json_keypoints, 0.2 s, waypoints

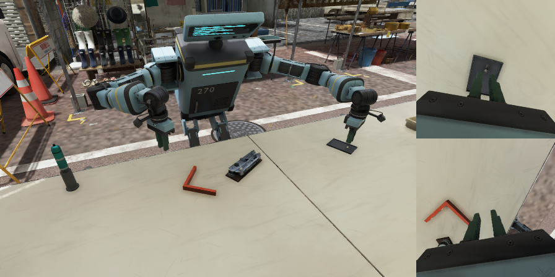R 446 -347 893, 0 -1 -100, -87 -49 1, 24. L 586 495 812, 0 0 -100, 43 -90 0, 15. Base. Camera 1265 -419 1413, -81 26 -52, 32 95 -3
{"right": {"points": [447.0, -346.5, 1012.6, 465.6, -336.4, 892.5, 427.3, -358.1, 892.8]}, "left": {"points": [586.3, 494.2, 932.3, 593.7, 478.6, 812.3, 578.5, 510.6, 812.4]}, "base": [0.0, 0.0, 0.000]}

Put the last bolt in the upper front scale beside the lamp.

{"right": {"points": [447.0, -346.7, 1012.7, 465.7, -336.5, 892.5, 427.5, -358.3, 892.8]}, "left": {"points": [582.1, 491.4, 923.5, 588.6, 477.6, 803.4, 575.3, 506.1, 803.5]}, "base": [0.0, -0.2, 0.000]}
